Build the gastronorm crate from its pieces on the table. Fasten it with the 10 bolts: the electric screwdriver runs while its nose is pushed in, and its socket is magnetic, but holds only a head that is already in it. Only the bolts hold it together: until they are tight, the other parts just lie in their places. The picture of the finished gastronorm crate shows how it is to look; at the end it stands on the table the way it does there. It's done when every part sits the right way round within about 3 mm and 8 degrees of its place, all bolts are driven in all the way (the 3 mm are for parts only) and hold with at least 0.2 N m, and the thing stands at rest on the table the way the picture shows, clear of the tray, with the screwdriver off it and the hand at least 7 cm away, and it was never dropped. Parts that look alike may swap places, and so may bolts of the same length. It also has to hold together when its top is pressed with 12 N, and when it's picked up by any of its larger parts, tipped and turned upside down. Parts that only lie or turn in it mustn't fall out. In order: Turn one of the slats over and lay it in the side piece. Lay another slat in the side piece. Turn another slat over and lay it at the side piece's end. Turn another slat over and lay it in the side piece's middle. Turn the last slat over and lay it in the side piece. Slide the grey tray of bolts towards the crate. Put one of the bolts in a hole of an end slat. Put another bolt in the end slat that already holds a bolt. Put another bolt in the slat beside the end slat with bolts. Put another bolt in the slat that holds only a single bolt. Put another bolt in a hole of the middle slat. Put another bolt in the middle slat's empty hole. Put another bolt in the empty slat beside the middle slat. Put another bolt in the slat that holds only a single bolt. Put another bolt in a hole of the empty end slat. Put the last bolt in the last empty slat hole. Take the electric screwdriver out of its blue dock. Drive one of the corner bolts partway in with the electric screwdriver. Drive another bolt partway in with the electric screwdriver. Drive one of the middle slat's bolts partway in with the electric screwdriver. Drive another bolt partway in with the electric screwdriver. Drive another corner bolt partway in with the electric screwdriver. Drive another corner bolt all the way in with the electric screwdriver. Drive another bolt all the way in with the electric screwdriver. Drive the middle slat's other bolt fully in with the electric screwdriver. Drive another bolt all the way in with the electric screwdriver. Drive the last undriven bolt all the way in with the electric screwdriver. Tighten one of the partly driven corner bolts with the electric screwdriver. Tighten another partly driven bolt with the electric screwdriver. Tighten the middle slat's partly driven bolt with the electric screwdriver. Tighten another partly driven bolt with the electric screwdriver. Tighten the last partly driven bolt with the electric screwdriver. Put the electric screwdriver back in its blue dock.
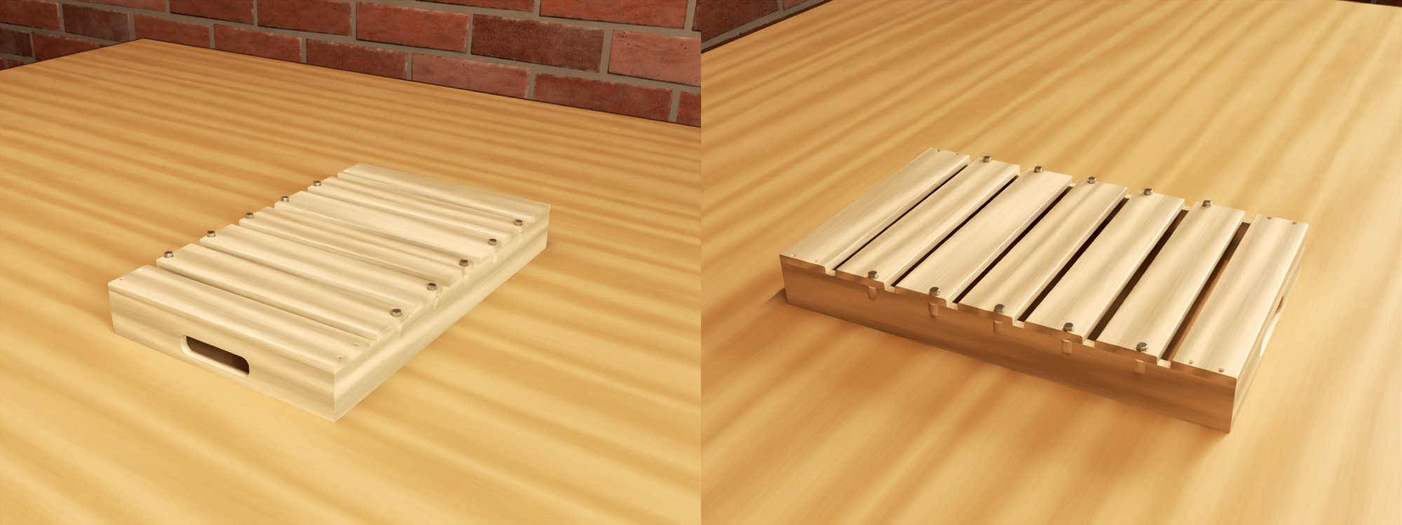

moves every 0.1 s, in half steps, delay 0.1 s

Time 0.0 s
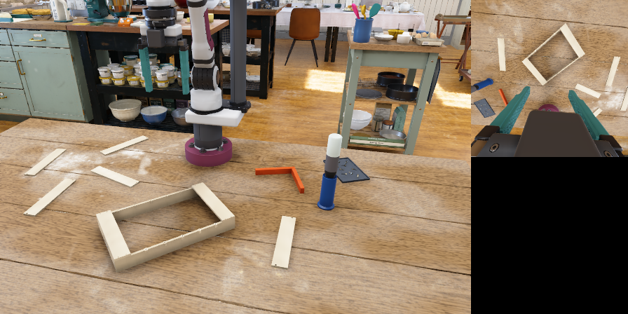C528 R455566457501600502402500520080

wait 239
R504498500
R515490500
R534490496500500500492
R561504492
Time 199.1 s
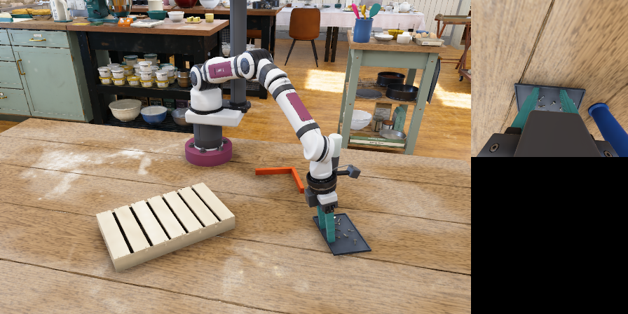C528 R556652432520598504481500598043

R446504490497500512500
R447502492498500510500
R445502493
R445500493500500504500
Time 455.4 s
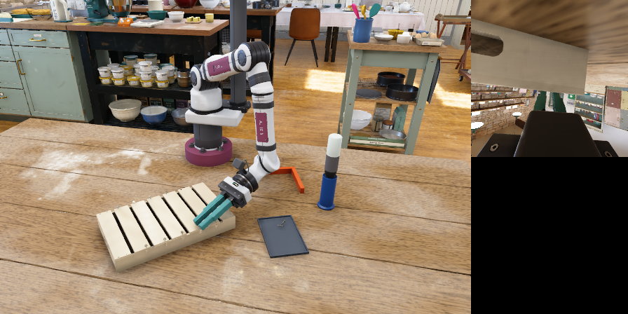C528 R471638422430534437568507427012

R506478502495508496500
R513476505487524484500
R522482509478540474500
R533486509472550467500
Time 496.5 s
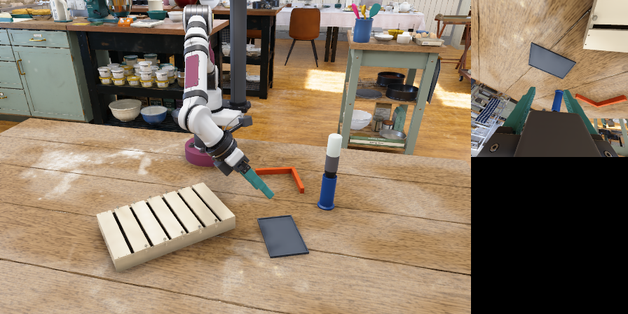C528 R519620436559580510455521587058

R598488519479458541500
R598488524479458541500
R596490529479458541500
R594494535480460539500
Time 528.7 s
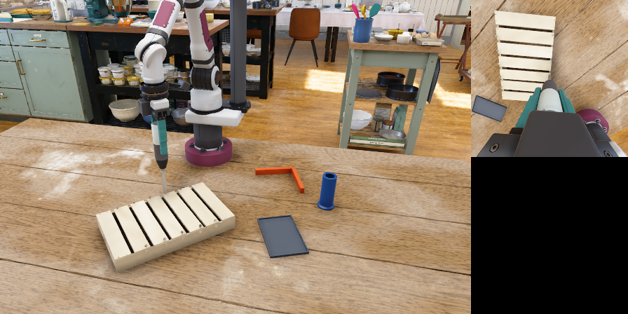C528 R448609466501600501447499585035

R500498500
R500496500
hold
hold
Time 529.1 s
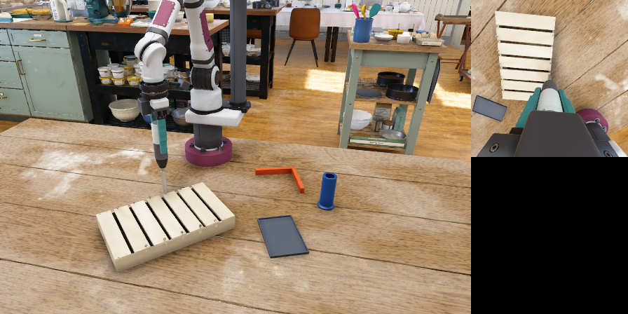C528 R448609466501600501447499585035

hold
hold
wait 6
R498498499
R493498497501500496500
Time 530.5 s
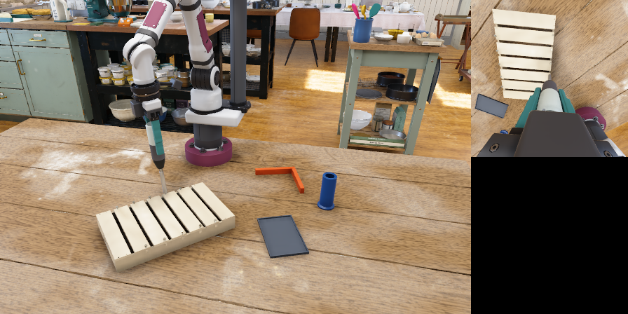C528 R446609465508599506447500585035

R475504486508500484500
R477504487508500486500
R477504487508500486500
R479506487508500486500
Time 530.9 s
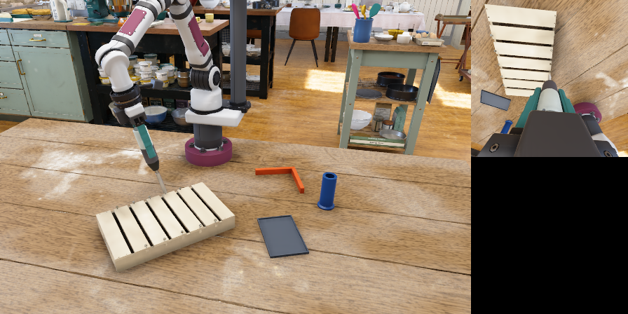C528 R441609463521597513447500585035

R479508487508502484500
R479508487508502484500
R481506488508500484500
R486502492507500488500
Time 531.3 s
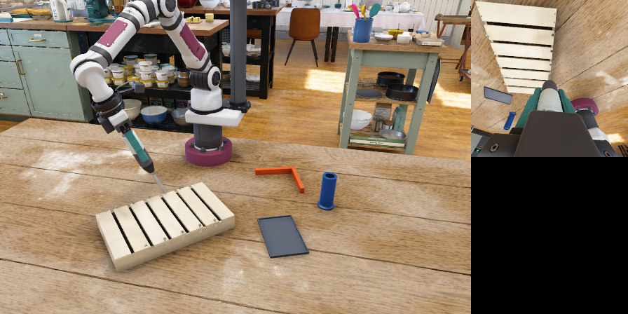C528 R437610460534592521447500585035

R491496494503500493500
R501486498497500501500
R506478502494500510500
R509472504486500525500
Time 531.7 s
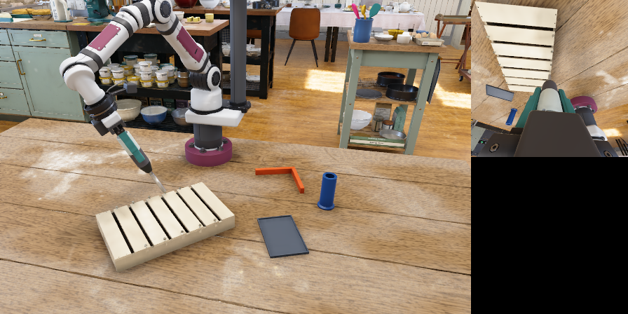C528 R436608459536591521447501585035

R509472504480500535500
R509480506476500538500
R509488506480500535500
R511496504485500526500
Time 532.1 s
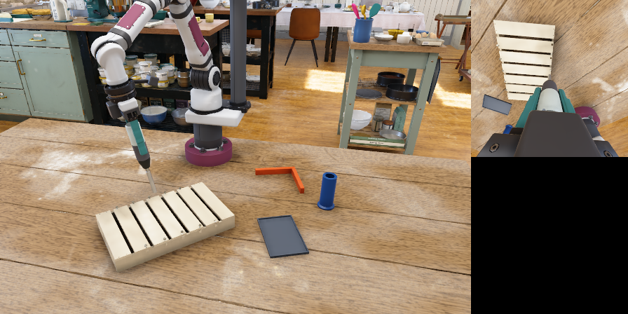C528 R437605460512599507447500585035

R509500504489500517500
R506504502
R504506501499500502500
hold
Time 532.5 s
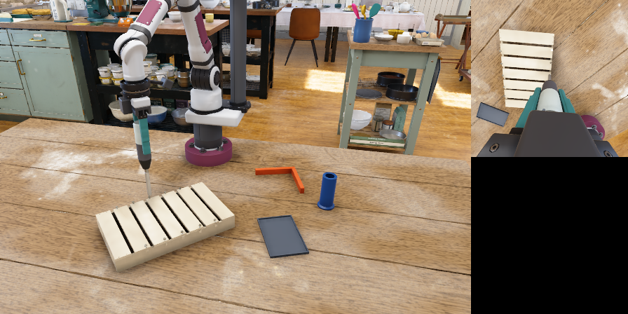C528 R439607461501600501447500585035

hold
hold
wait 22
R497498501
R496500500
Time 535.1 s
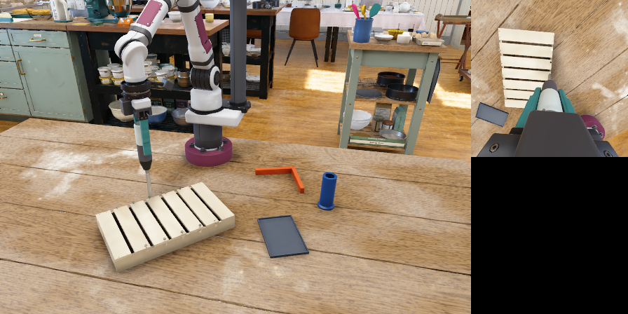C528 R439607461501600501447500585035

R496502500
R496502500
R496502500
R496504499
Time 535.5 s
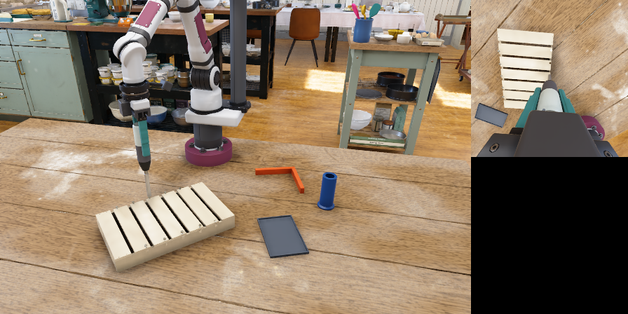C528 R438608461501600501447500585035

hold
R499500497
R501500496
hold
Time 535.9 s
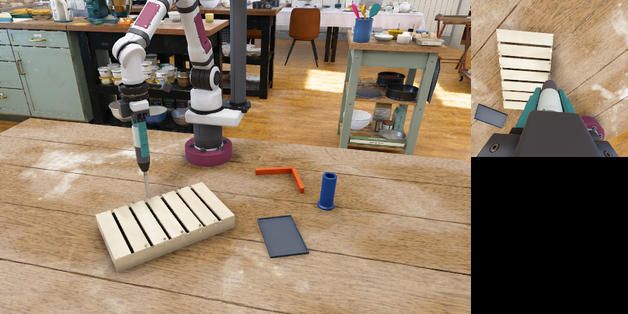C528 R437608460501600502447499585035

R503498499
R504498501
R503498503
R500498504
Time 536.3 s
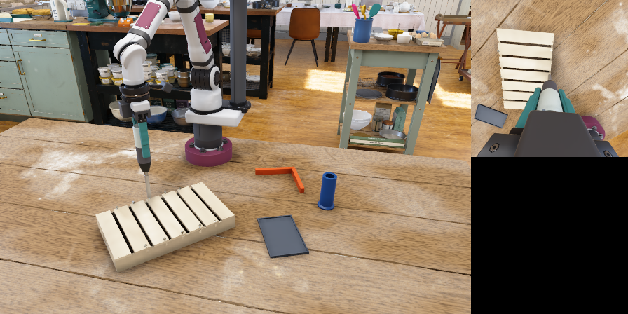C528 R438608461501600501447499585035

R499498504
R497498503
R496498500
R494498498
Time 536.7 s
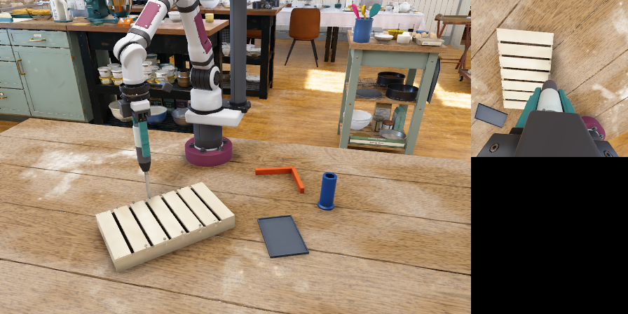C528 R438608461501600501447500585035

R498500499
R503500499
hold
hold
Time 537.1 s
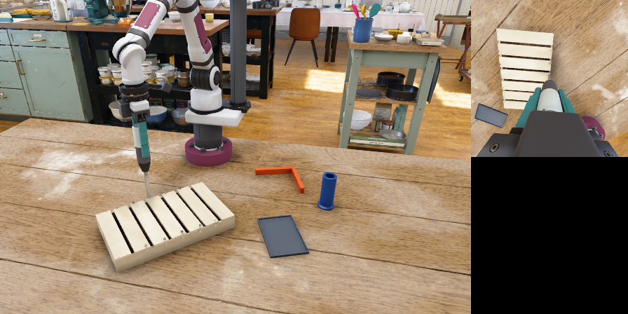C528 R438608461501600501447500585035

R500500500
hold
hold
hold
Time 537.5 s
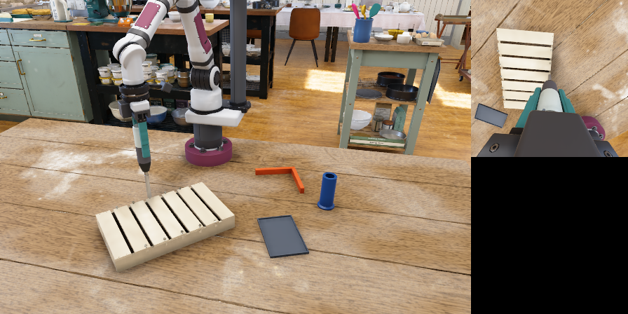C528 R438608461501600501447500585035

hold
hold
hold
R500500500
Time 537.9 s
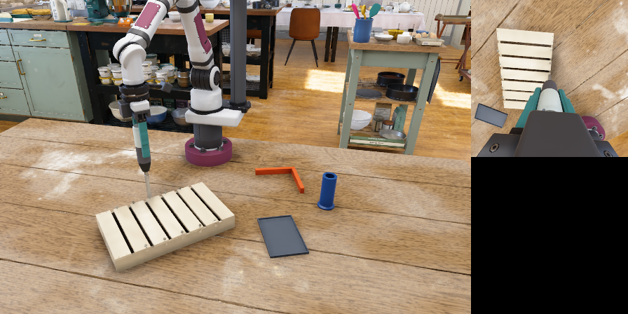C528 R438608461501600501447500585035

hold
R501502498
hold
R503502499
R502500501
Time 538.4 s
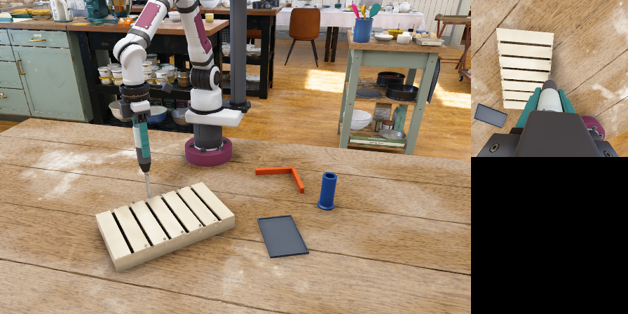C528 R438609461501600502447499585035

R501500503
R499502504
R497502501
hold
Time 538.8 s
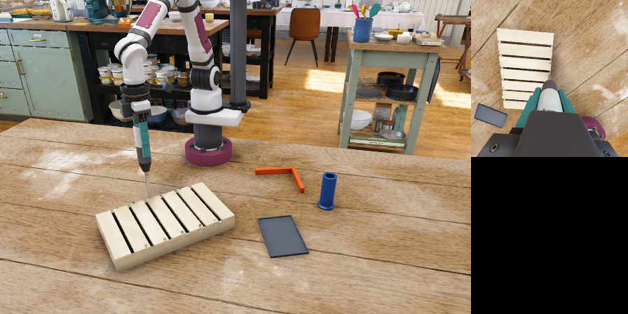C528 R438609461501600501447500585035

R496500499
R498502499
R501504498
R503506499
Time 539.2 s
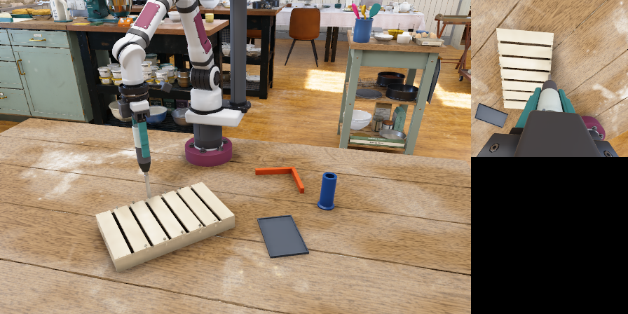C528 R438609461502600501447500585035

R502508501
R500508500
R500506500
hold
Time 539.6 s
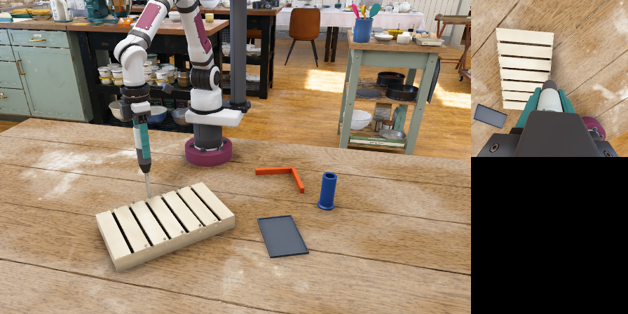C528 R438609461501600501447499585035

hold
R499506502
hold
hold
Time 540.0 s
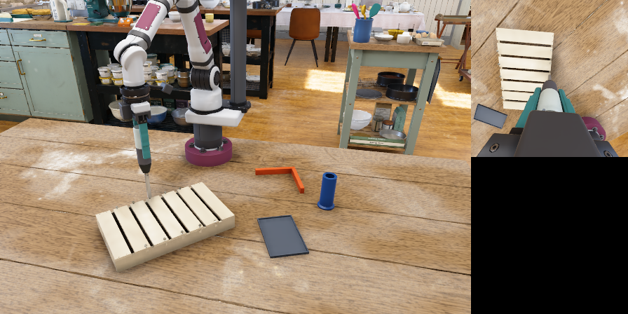C528 R438610461501600501447500585035

hold
hold
R500504500
R500502500
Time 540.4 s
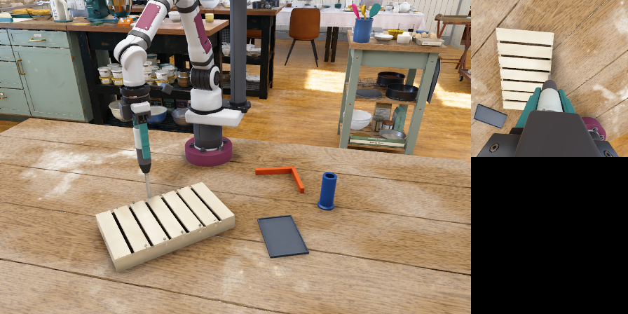C528 R438610461501600501447500585035

R500498500
R500496500
hold
hold
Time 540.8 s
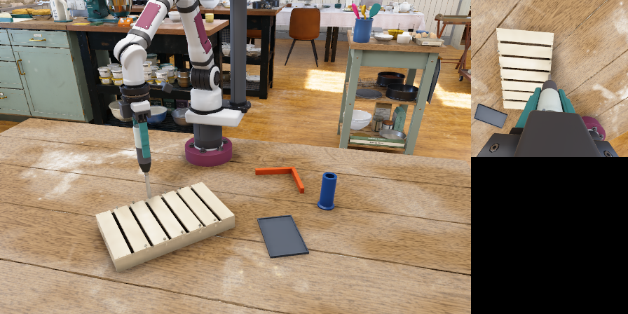C528 R438609461501600501447500585035

hold
hold
hold
hold
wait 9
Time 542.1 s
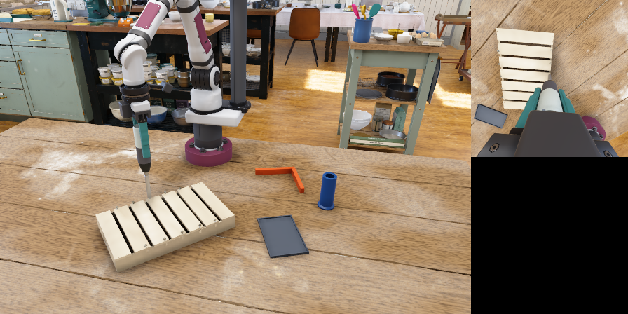C528 R438609461501600501447500585035

hold
hold
hold
hold
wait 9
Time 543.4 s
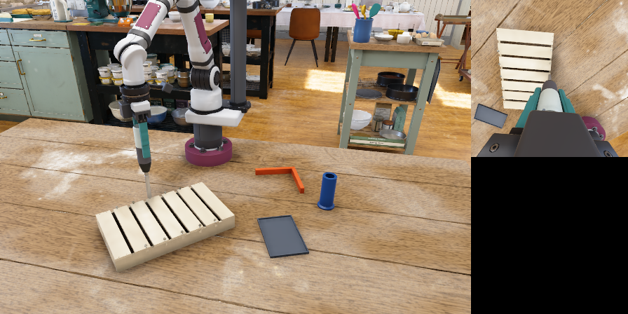C528 R438609461501600501447500585035

hold
hold
hold
hold
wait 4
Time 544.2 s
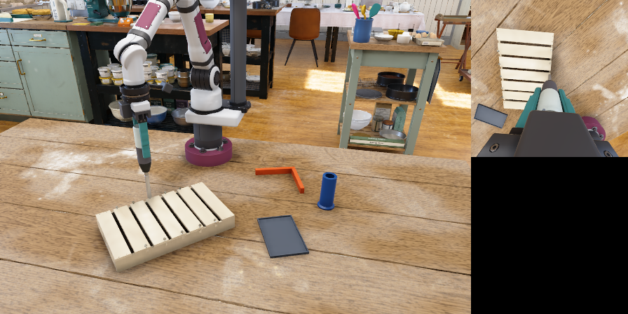C528 R438609461501600501447500585035

R498500499
R493500495503500497500
R487500490506500491500
R481502488507500488500
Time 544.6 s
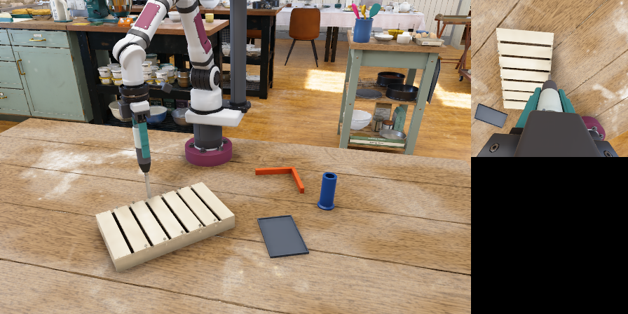C528 R438609460502600502447499585035

R477502487508500486500
R475504486508500486500
R476506484508500486500
R476506484508500486500
